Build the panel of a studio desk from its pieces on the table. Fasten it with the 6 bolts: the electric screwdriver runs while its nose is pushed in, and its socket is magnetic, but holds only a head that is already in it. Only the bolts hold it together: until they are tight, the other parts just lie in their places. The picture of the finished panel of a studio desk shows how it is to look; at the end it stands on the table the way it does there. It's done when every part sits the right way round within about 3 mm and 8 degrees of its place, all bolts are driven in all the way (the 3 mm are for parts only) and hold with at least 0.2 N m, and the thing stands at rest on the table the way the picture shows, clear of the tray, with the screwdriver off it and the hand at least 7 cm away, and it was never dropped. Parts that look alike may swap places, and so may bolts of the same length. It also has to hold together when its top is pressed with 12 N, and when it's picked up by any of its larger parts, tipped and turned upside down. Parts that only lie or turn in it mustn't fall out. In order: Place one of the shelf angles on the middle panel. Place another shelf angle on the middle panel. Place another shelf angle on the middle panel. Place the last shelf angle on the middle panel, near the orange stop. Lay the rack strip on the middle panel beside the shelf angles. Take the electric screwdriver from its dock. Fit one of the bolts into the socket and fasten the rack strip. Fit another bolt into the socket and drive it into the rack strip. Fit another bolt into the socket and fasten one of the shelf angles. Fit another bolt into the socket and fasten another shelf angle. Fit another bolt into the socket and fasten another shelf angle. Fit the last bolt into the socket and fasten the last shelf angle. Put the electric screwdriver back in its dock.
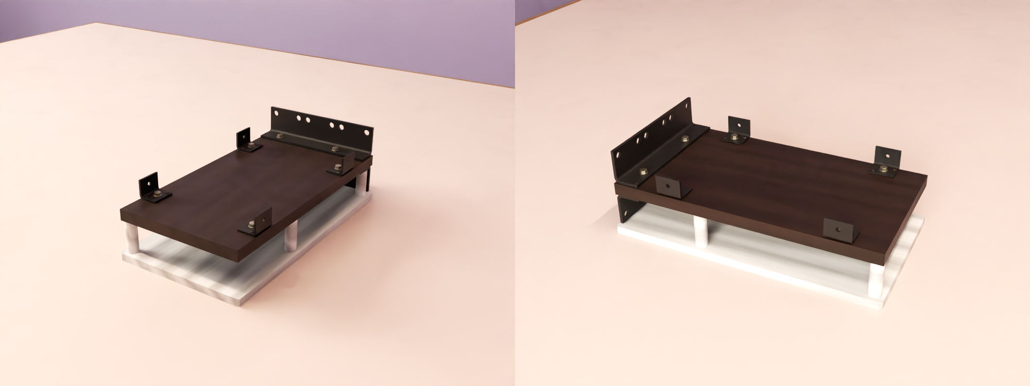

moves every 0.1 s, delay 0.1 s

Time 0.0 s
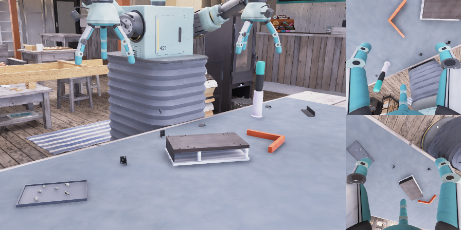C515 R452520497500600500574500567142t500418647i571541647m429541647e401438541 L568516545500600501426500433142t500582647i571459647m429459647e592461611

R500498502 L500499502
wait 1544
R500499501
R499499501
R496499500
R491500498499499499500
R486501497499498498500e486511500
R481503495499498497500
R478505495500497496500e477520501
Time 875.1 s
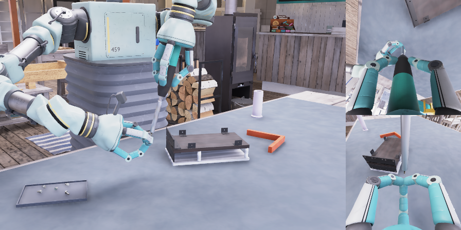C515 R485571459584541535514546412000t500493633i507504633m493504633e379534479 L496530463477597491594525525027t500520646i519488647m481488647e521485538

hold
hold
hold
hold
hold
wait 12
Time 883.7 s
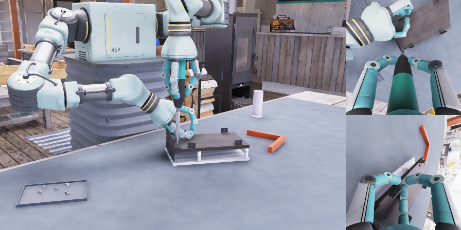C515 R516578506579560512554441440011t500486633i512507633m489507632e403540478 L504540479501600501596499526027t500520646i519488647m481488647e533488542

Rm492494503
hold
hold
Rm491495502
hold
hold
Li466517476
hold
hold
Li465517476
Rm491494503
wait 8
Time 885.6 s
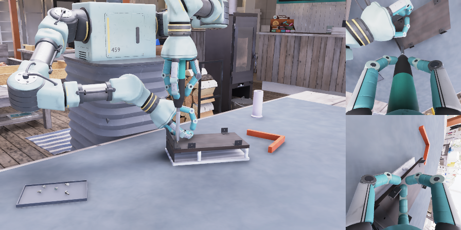C515 R516578506579560512554441440011t500486633i512507633m488507633e403540478 L504540479501600501596499526027t500520646i519488647m481488647e533488542

hold
Rm491495503
hold
hold
hold
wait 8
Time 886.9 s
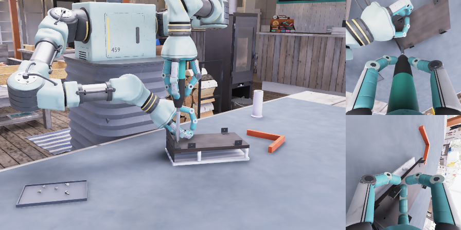C515 R516578506579560512554441440011t500486633i512507633m488507633e403540478 L504540479501600501596499526027t500520646i519488647m481488647e533488542

hold
hold
hold
hold
hold
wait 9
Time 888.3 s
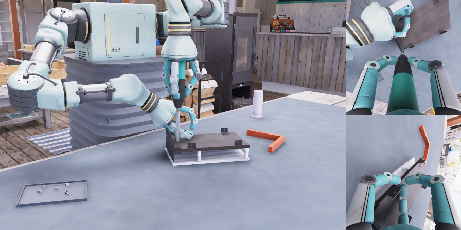C515 R516578506579560512554441440011t500486633i512507633m488507633e403540478 L504540479501600501596499526027t500520646i519488647m481488647e533488542

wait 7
Li465516476
hold
hold
hold
hold
hold
hold
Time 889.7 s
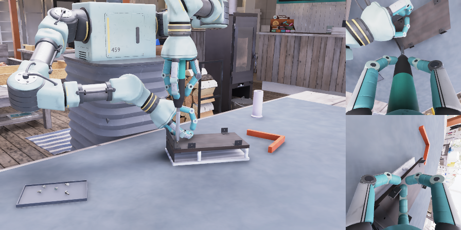C515 R516578506579560512554441440011t500486633i512507633m488507633e403540478 L504540479501600501596499526027t500520646i519488647m481488647e533488542

Rm490495503
hold
hold
hold
hold
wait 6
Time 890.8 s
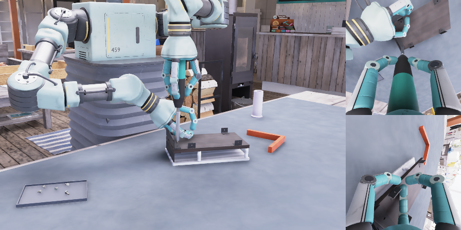C515 R516578506579560512554441440012t500486633i512507633m488507633e403540478 L504540479501600501596499526027t500520646i519488647m481488647e533488542

hold
hold
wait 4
Rm491496503
hold
hold
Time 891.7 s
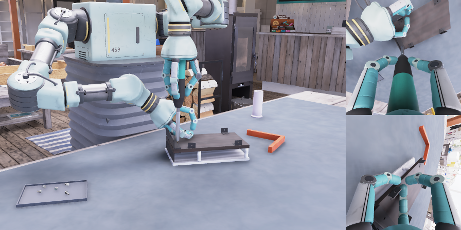C515 R516578506579560512554441440012t500486633i512507633m488507633e403540478 L504540479501600501596499526027t500520646i519488647m481488647e533488542

hold
hold
hold
hold
hold
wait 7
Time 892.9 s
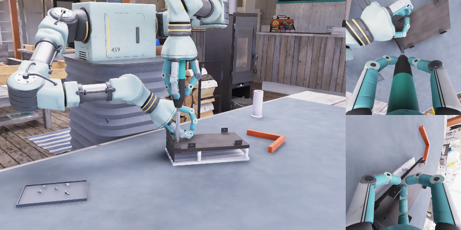C515 R516578506579560512554441440011t500486633i512507633m488507633e403540478 L504540479501600501597499526027t500520646i519488647m481488647e533488542

hold
hold
hold
hold
Rm491495504
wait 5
Rm490496503
hold
hold
hold
Li466517476
hold
hold
Li465517476
hold
hold
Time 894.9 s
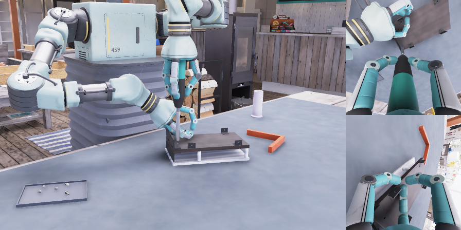C515 R516578506579560512554441440012t500486633i512507633m488507633e403540478 L504540479501600501596499526027t500520646i519488647m481488647e533488542

hold
hold
hold
Rm490496503
hold
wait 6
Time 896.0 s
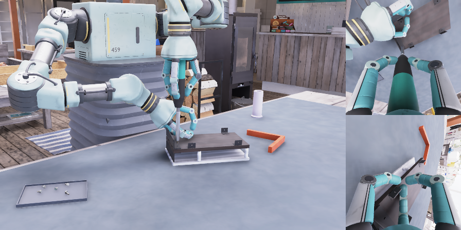C515 R516578506579560512554441440012t500486633i512507633m488507633e403540478 L504540479501600501596499526027t500520646i519488647m481488647e533488542

hold
hold
Rm491495503
hold
hold
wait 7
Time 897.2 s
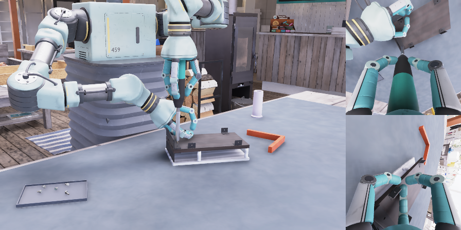C515 R516578506579560512554441440012t500486633i512507633m488507633e403540478 L504540479501600501596499526027t500520646i519488647m481488647e533488542

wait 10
Li465516476
hold
hold
hold
hold
hold
Lt501479489
Lt501479489
Lt501479489
Lt501479489
Lt501479489
Lt501479489
Lt501479489
Rm491495502 Lt501479489
Lt501479489
Lt501479489
Lt501479489
Rm491495503 Lt501479489
Lt501479489
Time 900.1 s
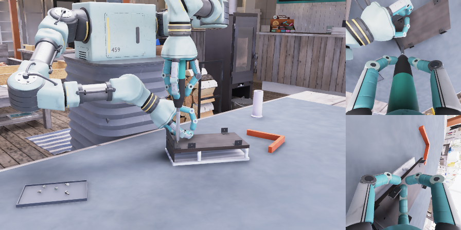C515 R516578506579560512554441440012t500486633i512507633m488507632e403540478 L504540479501600501596499526027t500520646i519488647m481488647e533488542

Lt501479489
Lt501479489
Lt501479489
Lt501479489
Lt501479489
Lt501479489
Lt501479489
Lt501479489
Lt501479489
Lt501479489
Lt501479489
Lt501479489
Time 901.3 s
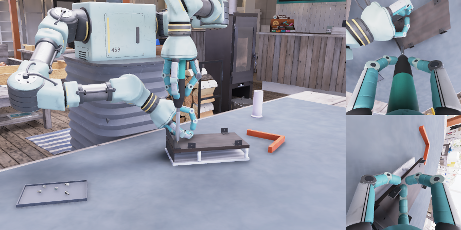C515 R516578506579560512554441440012t500486633i512507633m488507632e403540478 L504540479501600501597499526027t500520646i519488647m481488647e533488542

Lt501479489
Lt501479489
Lt501479489
Lt501479489
Lt501479489
Lt501479489
Rm492495504 Lt501479489
Lt501479489
Lt501479489
Lt501479489
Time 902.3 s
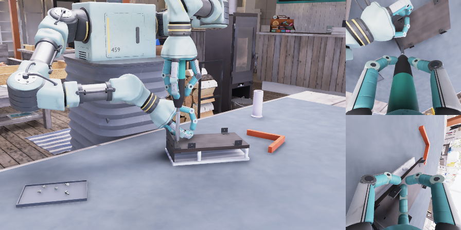C515 R516578506579560512554441440011t500486633i512507633m488507633e403540478 L504540479501600501597499526027t500520646i519488647m481488647e533488542

Rm491495503 Lt501479489
Lt501479489
Lt501479489
Lt501479489
Lt501479489
Lt501479489
Lt501479489
Rm490496502 Lt501479489
Lt501479489
Lt501479489
Lt501479489
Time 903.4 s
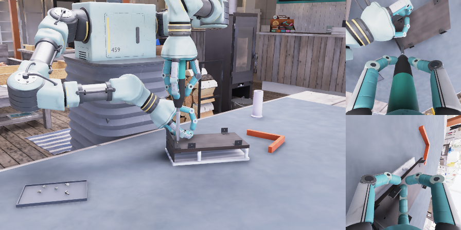C515 R516578506579560512554441440012t500486633i512507633m488507632e403540478 L505540479501600501596499526027t500520646i519488647m481488647e533488542

Lt501479489
Lt501479489
Lt501479489
Lt501479489
Rm491495503 Lt501479489
Lt501479489
Lt501479489
Lt501479489
Lt501479489i466517476
Lt501479489
Lt501479489
Lt501479489i465517476
Lt501479489
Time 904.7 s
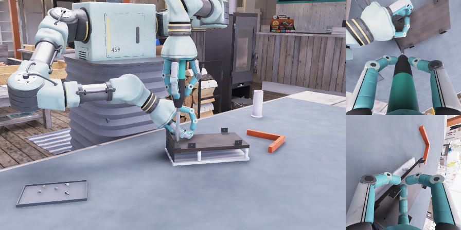C515 R516578506579560512554441440012t500486633i512507633m488507632e403540478 L504540479501600501597499526027t500520646i519488647m481488647e533488542

Lt501479489
Rm492495504 Lt501479489
Lt501479489
Lt501479489
Lt501479489
Rm491495503 Lt501479489
Lt501479489
Lt501479489
Lt501479489
Lt501479489
Lt501479489
Lt501479489
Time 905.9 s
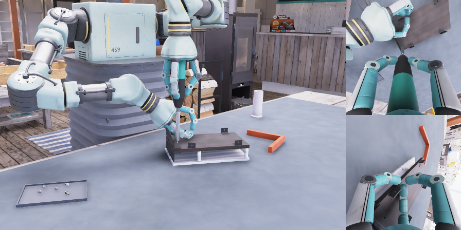C515 R516578506579560512554441440011t500486633i512507633m488507633e403540478 L504540479501600501596499526027t500520646i519488647m481488647e533488542

Lt501479489
Rm490496502 Lt501479489
Lt501479489
Lt501479489
Lt501479489
Lt501479489
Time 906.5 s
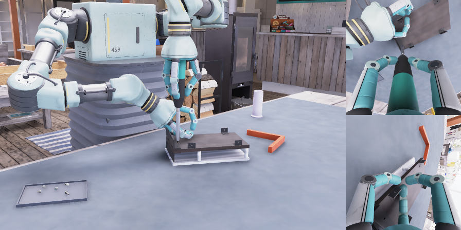C515 R516578506579560512554441440012t500486633i512507633m488507632e403540478 L504540479501600501596499526027t500520646i519488647m481488647e533488542

Lt501479489
Lt501479489
Lt501479489
Rm491495503 Lt501479489
Lt501479489
Lt501479489
Lt501479489
Lt501479489
Lt501479489
Lt501479489
Rm492495503 Lt501479489
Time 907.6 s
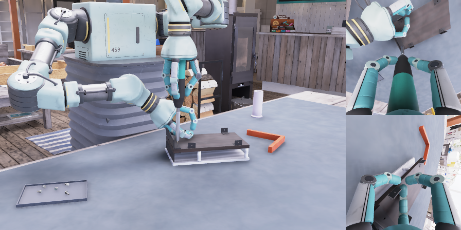C515 R516578506579560512554441440012t500486633i512507633m488507632e403540478 L504540479501600501597499526027t500520646i519488647m481488647e533488542

Lt501479489
Lt501479489
Lt501479489i465516476
Lt501479489
Lt501479489
Lt501479489
Lt501479489
Lt501479489
Lt501479489
Lt501479489
Rm491495504 Lt501479489
L500499501t501479489
L500500501t501479489
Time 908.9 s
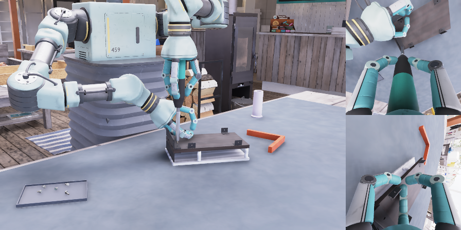C515 R516578506579560512554441440011t500486633i512507633m488507633e403540478 L504540479501600501596499526027t500520646i519488647m481488647e533488542

Rm491495503 L500501501t501479489
L500501501t501479489
L500501501t501479489
Lt501479489
L500500501t501479489
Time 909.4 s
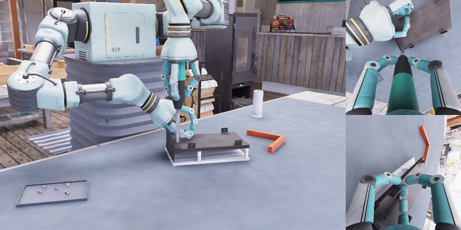C515 R516578506579560512554441440011t500486633i512507633m488507633e403540478 L504541479501600501597499526027t500520646i519488647m481488647e533489542

L500501501t501479489
L500501502t501479489
L500501502t501480489i466517475m534516476
Lt501481490i467516476m532515478
Rm491496502 Lt501481490
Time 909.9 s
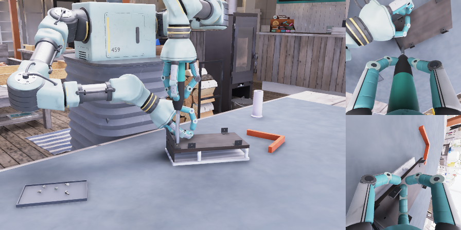C515 R516578506579560512554441440011t500486633i512507633m488507633e403540478 L504542479501600501596499526022t500518645i516489646m483489645e533489542

Lt501481490
Lt501481490
Lt501481490
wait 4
L501500501t501481489
Rm492495503 L501498501t501481489
L501496501t501481489
Lt501481490i468516477
Li468517476
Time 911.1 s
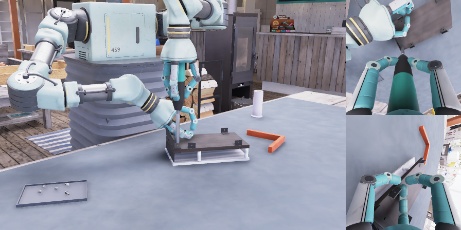C515 R516578506579560512554441440012t500486633i512507633m488507632e403540478 L504542478501600501597499526022t500518645i516489646m483489645e533489542

hold
Lt501481489
Lt501481489
Lt501481489
Lt501481489
Lt501481489
Lt501481489
Lt501481489
Lt501481489
Lt501481490
Lt501481490m531515479
hold
Rm491496503 Lt501481489
Lt501481489
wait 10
Rm492496504
Lt501480489
Lt501480489
Lt501480489i468517477m531516479
Rm491496503 Lt501480489
Lt501480489
Lt501480489
Lt501480489
Lt501480489
Lt501480489
Lt501480489
Lt501480489
Lt501480489
Lt501480489
Lt501480489
Lt501480489
Lt501480489
Lt501480489
Lt501480489m530516479
Lt501480489
Lt501480489
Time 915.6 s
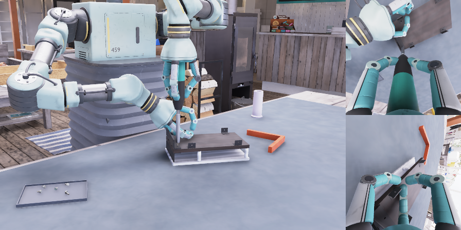C515 R516578506579560512554441440011t500486633i512507633m488507633e402540478 L504542478501600501596499526022t500518645i516490646m483489645e533489542

Rm491496502 Lt501480489
Lt501480489
Lt501480489
Lt501480489
Lt501480489
Rm491496503 Lt501480489
Lt501480489
Lt501480489
Lt501480489
Lt501480489
Lt501480489
Lt501480489
Lt501480489
R499504501 Lt501480489
Lt501480489
Rm491496504 Lt501480489
Lt501480489
Lt501480489
Lt501480489
Lt501480489
Lt501480489
Lt501480489
Lt501480489
Lt501480489i469518477
Lt501480489
Lt501480489m530516480
Lt501480489
Rm492496503 Lt501480489
Lt501480489
Lt501480489
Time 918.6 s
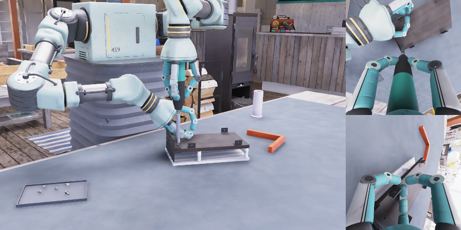C515 R516578506579560512554441440011t500486633i512507633m488507633e403540478 L504542478501600501596499526022t500518645i517490646m484489646e533489542

Lt501480489
Lt501480489
Rm491496503 Lt501480489
Lt501480489m529517480
Lt501480489
Lt501480489
Lt501480489
Lt501480489
Lt501480489
Lt501480489
Lt501480489
Lt501480489
Lt501479489
Lt501479489
Lt501479489
Lt501479488
Lt501479488
Lt501479488
Lt501479488
Lt501479488
Lt501479488
Lt501479488
Lt501479488
Lt501479488
Lt501479488
Lt501479488
Lt501479488
Lt501479488
Lt501479488
Lt501479488
Lt501479488
Lt501479488
Lt501479488
Lt501479488
Lt501479488
Lt501479488
Lt501479488
Lt501479488
Lt501479488
Lt501479488
Lt501479488
Lt501479488
Lt501479488
Lt501479488m528517480
Lt501479488
Lt501479488
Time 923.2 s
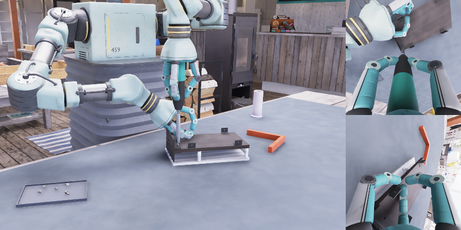C515 R516578506579560512554441440011t500486633i512507633m488507633e403540478 L504542478501600501597499526022t500518645i517490646m483490646e533489542

Lt501479488m529516481
Lt501479488
Lt501479488
Lt501479488
Lt501479488
Lt501479488
Lt501479488
Lt501479488
Lt501479488
Lt501479488i469519477
Lt501479488
Lt501479488
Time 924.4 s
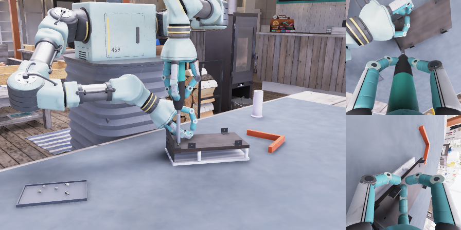C515 R516578506579560512554441440011t500486633i512507633m488507633e403540478 L504542478501600501596499526022t500518645i516490646m483490646e533489542

Lt501479488
Lt501479488i469518476
Lt501479488
Lt501479488
Lt501479488
Lt501479488
Lt501479488
Rm490497504 Lt501479488
Lt501479488
Lt501479488
Lt501479488
Lt501479488
Lt501479488
Lt501479488
Lt501479488
Lt501479488
Lt501479488
Lt501479488
Rm491497503 Lt501479488
Lt501479488
Lt501479488
Lt501479488
Lt501479488i469519477
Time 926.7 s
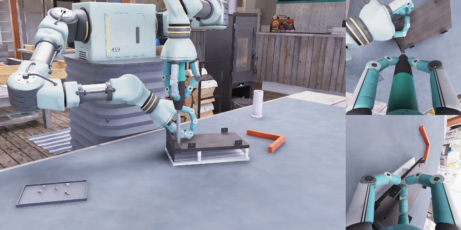C515 R516578506579560512554441440012t500486633i512507633m488507633e403540478 L504542478501600501596499526022t500518645i516490646m483490646e533489542

Lt501479488
Lt501479488
Lt501479488
Lt501479488i469519476
Lt501479488
Rm491496504 Lt501479488
Lt501479488
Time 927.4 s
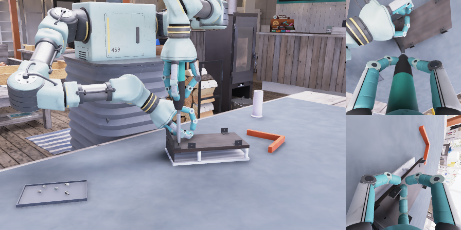C515 R516578506579560512554441440012t500486633i512507633m488507633e403540478 L504542478501600501596499526022t500518645i517490646m483490646e533489542

Lt501479488
Lt501479488
Lt501479488
Lt501479488m528517481
Lt501479488
Lt501479488
Rm491496503 Lt501478488
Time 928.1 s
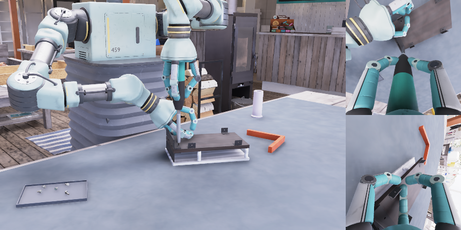C515 R516578506579560512554441440012t500486633i512507633m488507633e402540478 L504542478501600501597499526022t500518645i517490646m483490646e533489542

Lt501478488m528516481
Lt501478487
Lt501479487
Lt501479488
Rm490496503 Lt501479488
Lt501479488
Lt501479488
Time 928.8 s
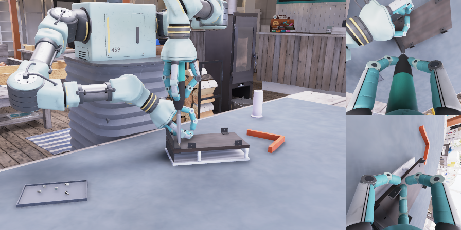C515 R516578506579560512554441440011t500486633i512507633m488507633e402540478 L504542478501600501596499526022t500518645i517490646m483490646e533489542

Lt501479488
Lt501479488
Lt501479488
Lt501479488
Lt501479488
Lt501479488
Lt501479488
Rm491496503 Lt501479488
Lt501479488
Lt501479488
Lt501479488
Lt501479488
Lt501479488
Lt501479488
Lt501479488
Lt501479488m528517481
Lt501479488
Lt501479488
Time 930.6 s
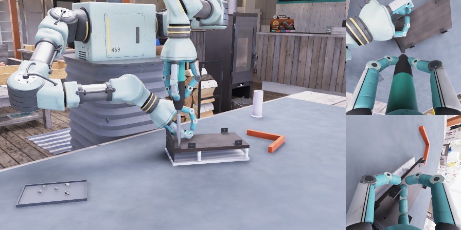C515 R516578506579560512554441440012t500486633i512507633m488507633e403540478 L504542478501600501597499526022t500518645i517490646m483490646e533489542

Lt501479488
Lt501479488
Lt501479488
Lt501479488m528516481
Lt501478488
Lt501479488
Lt501479488
Lt501479488
Lt501479488
Lt501479488
